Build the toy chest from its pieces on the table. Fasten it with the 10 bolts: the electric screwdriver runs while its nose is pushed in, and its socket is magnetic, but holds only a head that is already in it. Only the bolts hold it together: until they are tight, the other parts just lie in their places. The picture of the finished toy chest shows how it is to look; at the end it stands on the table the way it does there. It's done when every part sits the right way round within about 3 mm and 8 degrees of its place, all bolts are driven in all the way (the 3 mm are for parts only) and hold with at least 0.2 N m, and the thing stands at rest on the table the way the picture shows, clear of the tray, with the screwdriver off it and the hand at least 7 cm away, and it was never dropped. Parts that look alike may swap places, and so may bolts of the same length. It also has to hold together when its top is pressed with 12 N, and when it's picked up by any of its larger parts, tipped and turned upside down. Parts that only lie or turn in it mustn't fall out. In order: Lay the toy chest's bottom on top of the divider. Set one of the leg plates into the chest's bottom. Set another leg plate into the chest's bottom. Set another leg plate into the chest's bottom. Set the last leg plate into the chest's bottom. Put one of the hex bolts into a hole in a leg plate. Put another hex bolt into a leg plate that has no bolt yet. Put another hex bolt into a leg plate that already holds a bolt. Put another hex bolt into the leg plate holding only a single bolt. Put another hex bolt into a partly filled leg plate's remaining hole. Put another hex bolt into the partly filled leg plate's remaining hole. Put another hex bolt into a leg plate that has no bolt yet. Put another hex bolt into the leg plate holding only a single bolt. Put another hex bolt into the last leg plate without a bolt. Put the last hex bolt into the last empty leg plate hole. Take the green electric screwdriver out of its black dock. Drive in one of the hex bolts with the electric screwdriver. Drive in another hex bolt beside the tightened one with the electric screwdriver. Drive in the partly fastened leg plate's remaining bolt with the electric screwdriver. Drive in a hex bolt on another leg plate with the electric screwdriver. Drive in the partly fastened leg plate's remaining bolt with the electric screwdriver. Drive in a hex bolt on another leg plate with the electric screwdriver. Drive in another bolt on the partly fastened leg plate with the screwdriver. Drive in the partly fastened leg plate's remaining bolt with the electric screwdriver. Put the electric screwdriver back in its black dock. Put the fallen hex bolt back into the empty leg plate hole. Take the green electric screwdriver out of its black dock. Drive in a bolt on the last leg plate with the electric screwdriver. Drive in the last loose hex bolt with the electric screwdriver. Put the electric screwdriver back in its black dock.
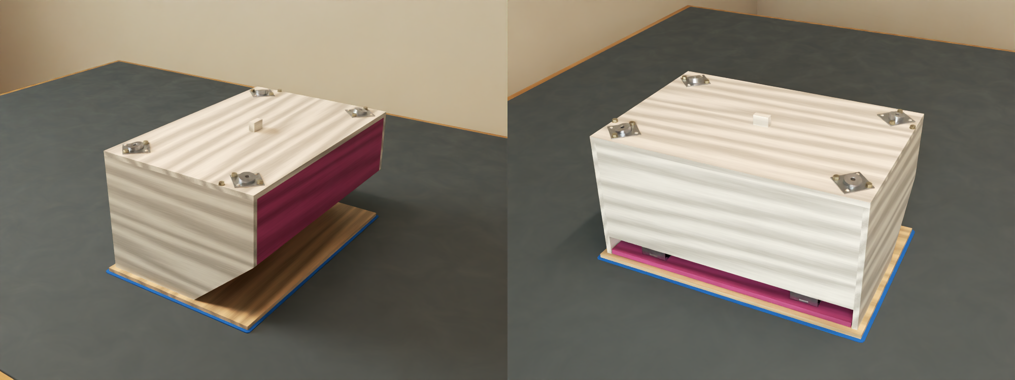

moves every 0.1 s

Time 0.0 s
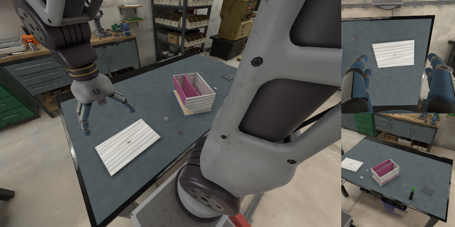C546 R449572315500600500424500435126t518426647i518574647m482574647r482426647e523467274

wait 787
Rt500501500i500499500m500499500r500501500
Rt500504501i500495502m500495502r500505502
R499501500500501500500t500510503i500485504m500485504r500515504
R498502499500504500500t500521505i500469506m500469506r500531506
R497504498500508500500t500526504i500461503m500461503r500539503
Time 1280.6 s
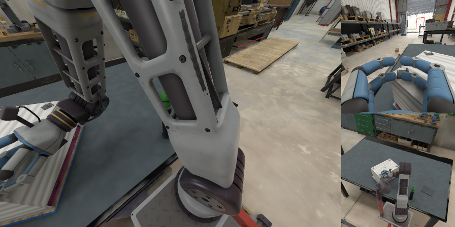C546 R413561262452510413413505548009t518487631i518512630m482512631r482488631e488476293

hold
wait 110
R500499500
R500497500
R500494500
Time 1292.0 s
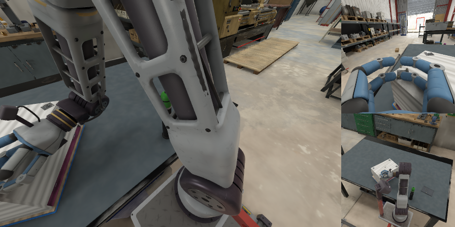C546 R413561262452510413413505548009t518487631i518512630m482512631r482488631e488476293

R501491501
R504489506502501499500
R507489513505502497500t500501500
R512492521508503495500
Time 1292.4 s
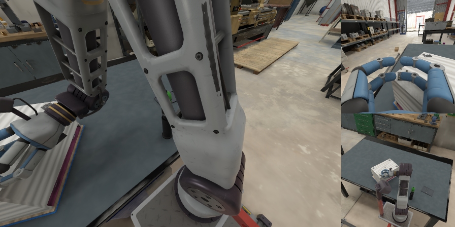C546 R414557265452513414413505549008t518487631i518512630m482512631r482488631e494473291

R518496530511504492500
R524501537512504491500
R526505542513505491500
R526510545513505491500
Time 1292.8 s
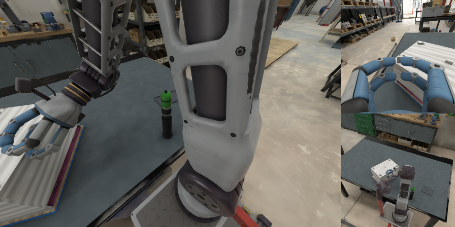C546 R423558279449532420417506555008t518488631i518512630m482512631r482488631e506469289

R527512544514504491500m500499500
R526515544513504491500r500501500
R525515543513504491500
R525515543512504491500
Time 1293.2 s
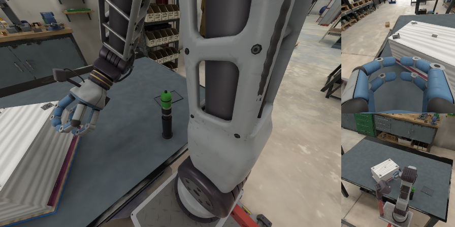C546 R433564297449551431422506562008t518488631i518512630m482512631r482488631e513468289

R525515543512504491500
R525516543512504492500
R524517543512504492500
R525518543512504492500
